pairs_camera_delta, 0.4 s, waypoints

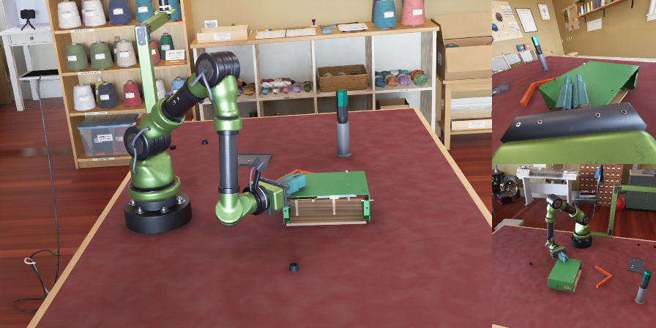R 126 40 1577, 75 -29 60, 66 20 -73, 6. Camera 680, -8 -94 -34

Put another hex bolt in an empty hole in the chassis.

position x=+0 y=+1 z=+0 rotation rx=-0.1 ry=+0.0 rz=+0.2 grip=+15
